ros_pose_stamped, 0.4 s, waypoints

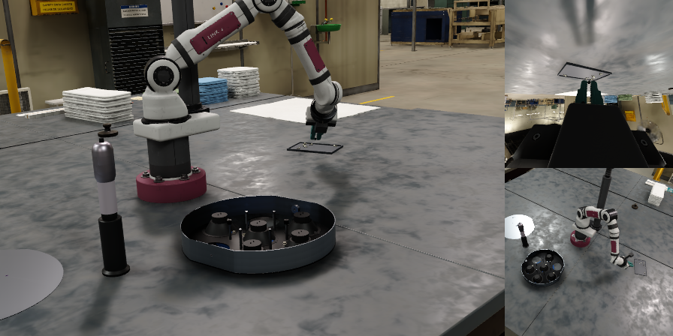R 49 470 65, -62 48 -62, -67 -74 10, 6. Camera 1169 -741 435, -73 63 -27, 66 75 -5
pose: {position: {x: 0.0486, y: 0.4702, z: 0.0654}, orientation: {x: -0.832, y: 0.342, z: 0.422, w: 0.115}}
gripper: {position: 0.0062}

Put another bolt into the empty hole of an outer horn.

pose: {position: {x: 0.1375, y: 0.3780, z: 0.0704}, orientation: {x: -0.793, y: 0.532, z: 0.290, w: 0.065}}
gripper: {position: 0.0053}
